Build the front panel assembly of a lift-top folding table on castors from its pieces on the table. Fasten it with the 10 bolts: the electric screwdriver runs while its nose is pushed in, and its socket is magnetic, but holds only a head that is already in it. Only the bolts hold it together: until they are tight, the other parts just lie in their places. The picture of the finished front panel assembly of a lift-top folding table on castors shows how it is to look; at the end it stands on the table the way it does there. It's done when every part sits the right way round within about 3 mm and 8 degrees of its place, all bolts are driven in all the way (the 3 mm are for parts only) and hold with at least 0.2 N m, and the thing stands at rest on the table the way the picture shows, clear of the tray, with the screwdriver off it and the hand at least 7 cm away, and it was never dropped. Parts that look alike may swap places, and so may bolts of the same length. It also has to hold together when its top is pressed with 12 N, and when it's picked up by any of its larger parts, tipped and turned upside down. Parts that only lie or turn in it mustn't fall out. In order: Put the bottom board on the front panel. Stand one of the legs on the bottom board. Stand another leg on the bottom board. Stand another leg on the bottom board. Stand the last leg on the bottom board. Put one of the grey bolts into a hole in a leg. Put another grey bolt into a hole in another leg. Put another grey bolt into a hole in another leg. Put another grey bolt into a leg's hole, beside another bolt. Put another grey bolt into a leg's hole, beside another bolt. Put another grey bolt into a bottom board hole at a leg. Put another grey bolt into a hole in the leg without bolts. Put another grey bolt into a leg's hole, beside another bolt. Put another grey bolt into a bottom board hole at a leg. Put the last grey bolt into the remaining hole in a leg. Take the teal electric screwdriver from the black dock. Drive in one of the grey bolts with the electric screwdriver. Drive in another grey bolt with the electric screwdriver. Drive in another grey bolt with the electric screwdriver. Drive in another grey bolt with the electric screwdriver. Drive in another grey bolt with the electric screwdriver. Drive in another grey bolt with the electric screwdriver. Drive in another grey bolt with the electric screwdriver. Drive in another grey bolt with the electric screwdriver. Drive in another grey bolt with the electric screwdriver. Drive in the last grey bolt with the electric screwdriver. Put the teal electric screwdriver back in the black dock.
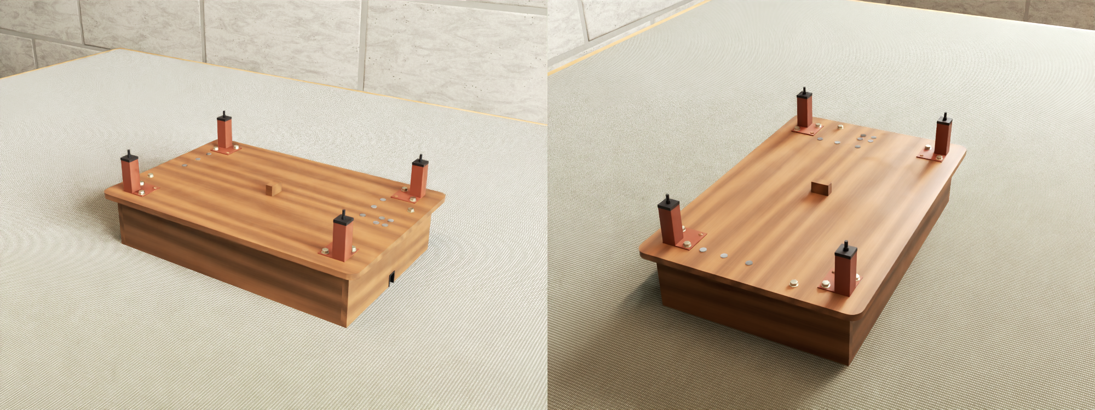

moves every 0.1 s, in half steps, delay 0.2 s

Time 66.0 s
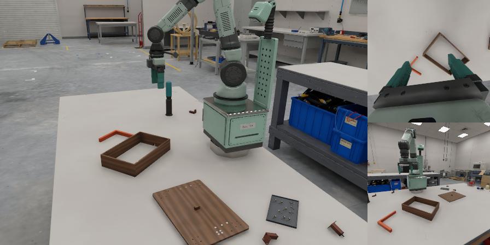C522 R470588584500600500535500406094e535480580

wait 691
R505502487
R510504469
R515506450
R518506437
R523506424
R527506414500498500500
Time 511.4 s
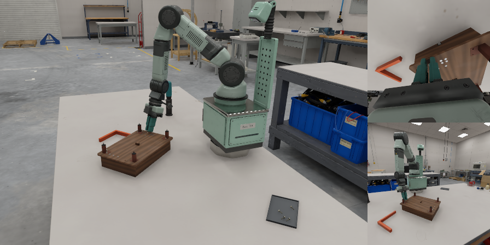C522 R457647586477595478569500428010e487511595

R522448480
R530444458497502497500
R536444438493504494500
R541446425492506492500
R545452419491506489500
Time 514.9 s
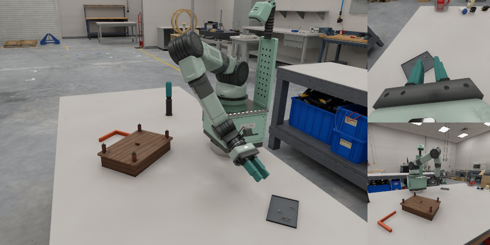C522 R572639458551547428421493439028e504542509

R533546481503506497500
R527540486502504499500
R519534489
R514528492
R509524496
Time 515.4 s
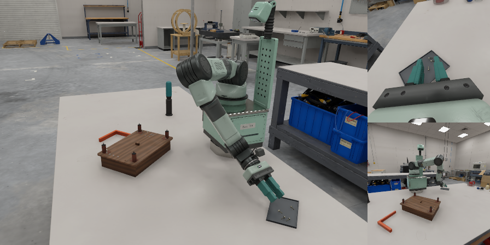C522 R581652452550547427418500443028e510556501

R504522498
R502516499
hold
R500502500
hold
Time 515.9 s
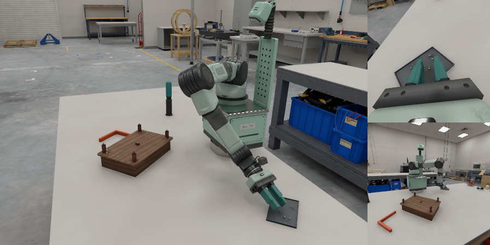C522 R583658451550547427418500443028e511561499

hold
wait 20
R500500500500498500483
R503502503500494500500
R503506503500490500500
R502510504
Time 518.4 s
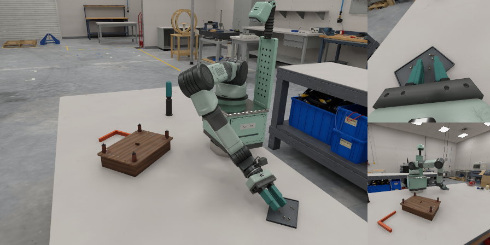C522 R584658451552547428419500441017e511561500

R501510502
R500510500
R500508500
R500506500
R500504500
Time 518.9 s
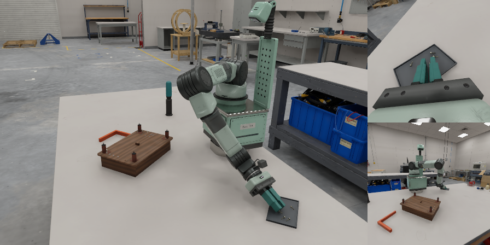C522 R584661451554547430421500439011e510564500

R500504500
R500506500502500499489
hold
R500500500500500500500
hold
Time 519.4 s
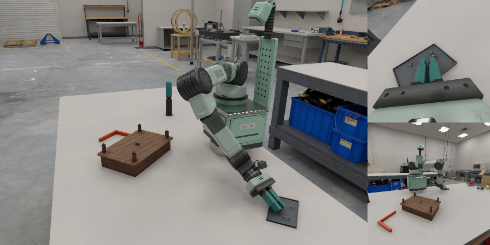C522 R584661451554547430421500439011e510565500

hold
hold
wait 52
R495488502
R487472506
R473458514499498503500
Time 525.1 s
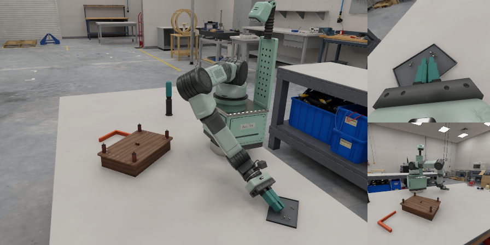C522 R584661451554547430421500439006e509564500

R458456523497496508500
R441456530495492513500e473430532
R427454537494488520500
R421458539493484529500
R418462543492480536500
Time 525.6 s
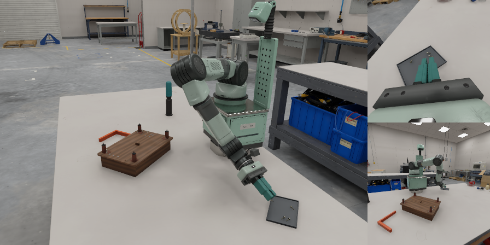C522 R574651456553548430423494437006e504551506

R420470542491476539500e501416541
R424478540492474541500
R427484539493474543500
R426486539493474543500
R426488539494474542500
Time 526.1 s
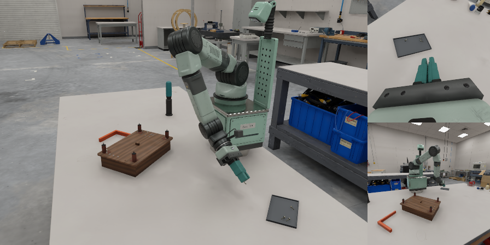C522 R551641469547561437446463424006e502525519

R424490540496474541500
R420490542497472543500e519452529
R421494539499472542500
R421496539501472541500
R416498543503472542500
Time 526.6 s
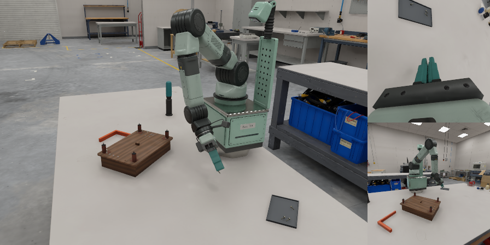C522 R530638480535575444486446417006e506512528

R418498543504472540500
R414498542505472541500
R413500545507472541500e515484509
R411502546509472540500
R415502544511472539500
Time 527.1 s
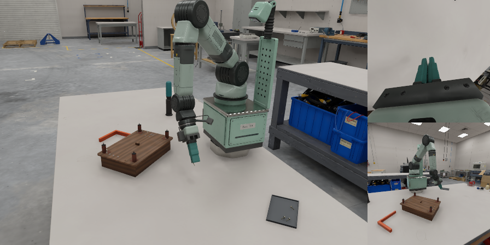C522 R507637492517587454529451418006e508506534

R409502547513472540500
R409502547514474537500
R404500549516474537500
R407496548516478532500
R414494547515482524500e493506499
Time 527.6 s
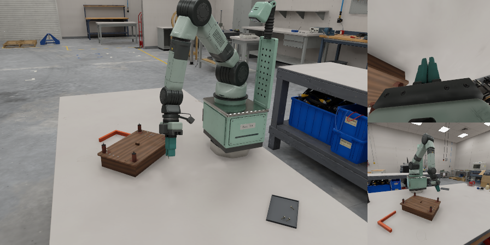C522 R482638505494594466564478426006e509505534

R420496542512488517500
R427500537507492512500
R442510523504496509500
R457520512502496505500
R475526502
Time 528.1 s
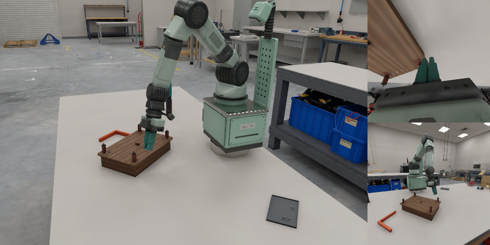C522 R460637516481595475576498435006e504508535

R488526497
R493524494
R495520493
R497514497
hold
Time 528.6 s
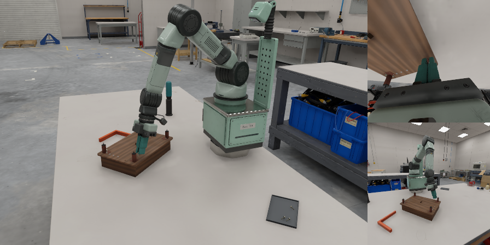C522 R455644517480595475576499436006e500514533

hold
hold
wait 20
R499500498
R498502496
R497504497
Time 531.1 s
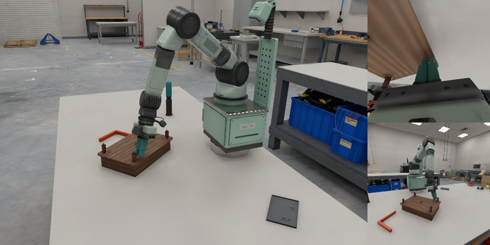C522 R455645516480595475576499435006e499515532

R497506499
R497506499
R498506501
R500506500
R500506500
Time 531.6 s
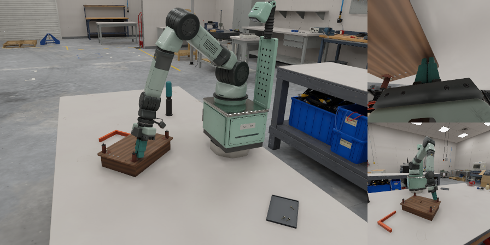C522 R454646516480595475576499436006e499516532

R500506500
hold
hold
hold
hold
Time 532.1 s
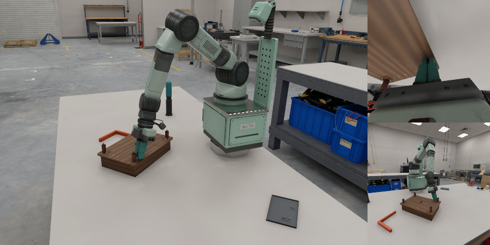C522 R454647516480595475576499436006e498517531

Re478492538
hold
R500498500500500500514
R501500497500500500504
R500500500
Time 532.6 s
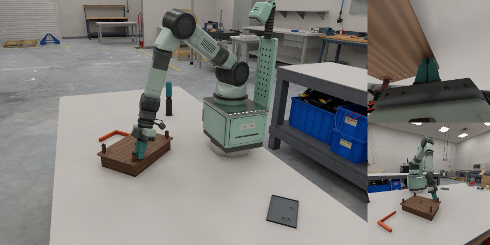C522 R454647516480595475576499436006e496516536

hold
hold
hold
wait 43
R503486503
R509466505
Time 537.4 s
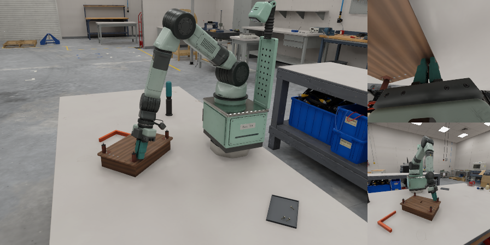C522 R454647516480595475576499435010e496516536

R524460494503496501500
R540466476506492504500
R554482454509486505500
R563494439512478508500
R568502435516470512500
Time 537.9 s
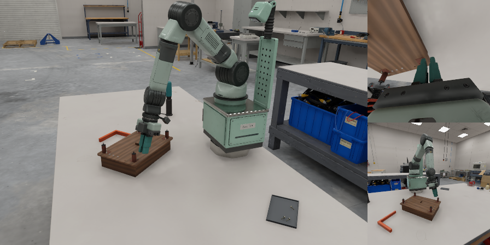C522 R462639511479595478580504440010e504508536

R566504436519464513500
R561506445522462514500
R559504450523460516500
R556502453521460517500
R550502456520460515500
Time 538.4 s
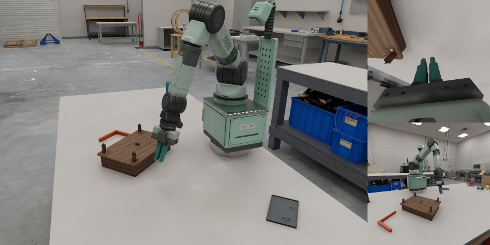C522 R480640495473595487593523472010e525509517

R554502454523460516500
R555502456523460516518e544506481
R559502454521460517500e542508481
R557500455521460517500
R558500457521460517500
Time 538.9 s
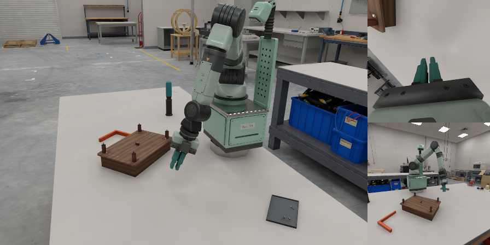C522 R495641483462592494591539514018e540512510

R555500461521460517500
R556502462521460519500
R557500462520462520500
R560500463519462518500
R563502464520460520500
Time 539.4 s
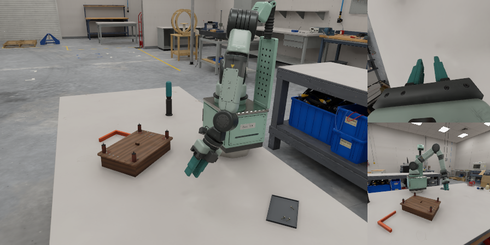C522 R510641472448585494570546554028e551516505

R563502465520460520500
R563504465520460520500
R563504465520462522500
R566504466520462522500
R568504470519462522500
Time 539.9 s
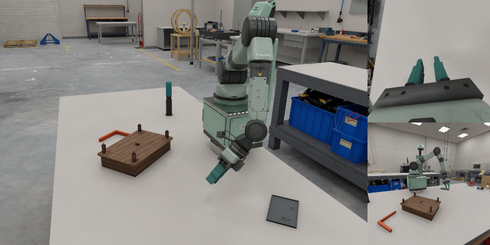C522 R527641462436576488535542583028e565522501

R568504472519462522500
R568506472519462522500
R570506471518460525500
R571508473518462525500
R573510472518462525500
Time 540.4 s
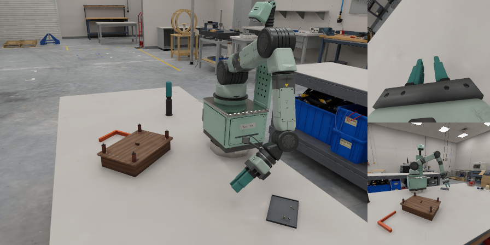C522 R546643454427564476494529595028e580530500

R577514472516464526500
R582516473516464526500
R581518475512470523500
R584522476511474519500
R576526479508480514500
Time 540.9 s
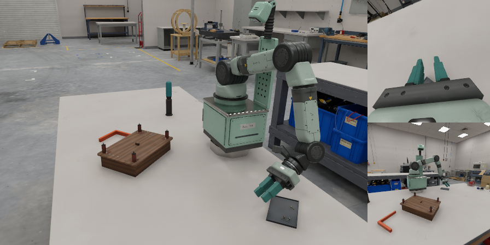C522 R567646446424551460459509591028e596543501

R565526484504488509500
R552524488502492505500
R538522492502496504500
R528522494
R520522496500498500500
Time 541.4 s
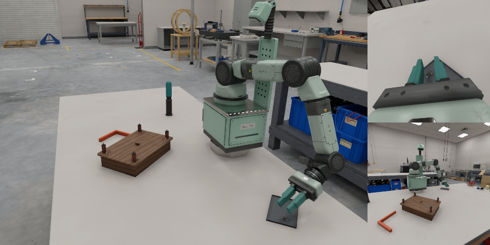C522 R584653442424547454448500586028e604555502

R512522497
R504520500
R500512500
hold
hold
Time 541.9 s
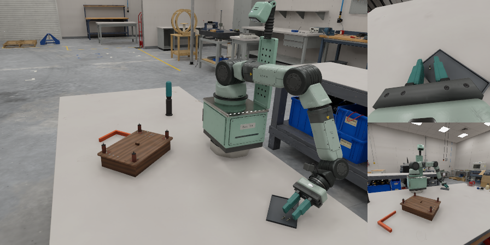C522 R587658442425547454448500585028e606561502

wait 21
R502500499500500500483
R502504499500502500500
R503508501
R500508500500502500500
R500508500
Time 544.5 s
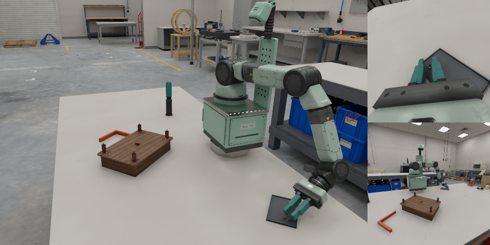C522 R587659442424547454448500586011e606562502

R500508500
R500508500
R500506500
R500504500
R500506500
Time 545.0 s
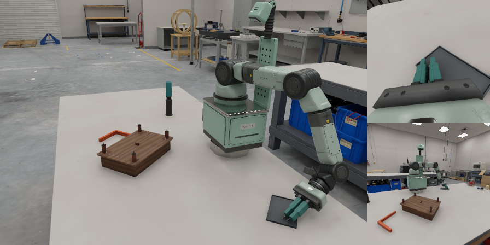C522 R587661442424547455449500586011e606564502

R500506500500500500489
R500500500
hold
hold
hold
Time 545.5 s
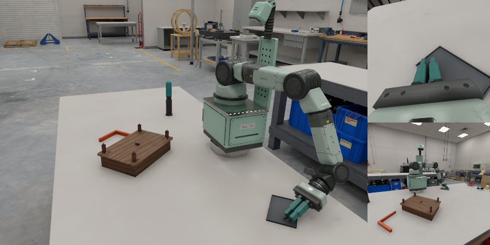C522 R587661441424547455449500586006e606564502

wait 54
R496486502
R492466506
R480450509502502499500
R469440514503504501500
R458434519507510501500
R451426524511514500500
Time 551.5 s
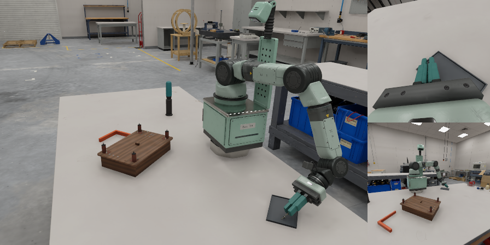C522 R584653443424547455449500586006e604553503

R446426526517518499500
R438426527523524498500
R432428528526530495500
R429434532531532491500
R424440531531534486500
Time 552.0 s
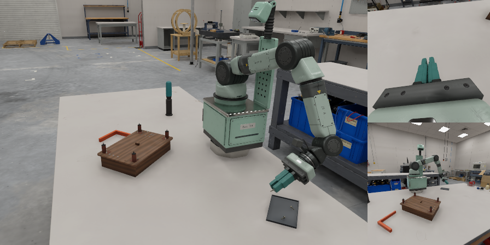C522 R569633450419553476464487592006e590533502

R422448532529534483500
R419454534528534479500
R415458535527532477500
R416466537522530475500
R414472538518530472500
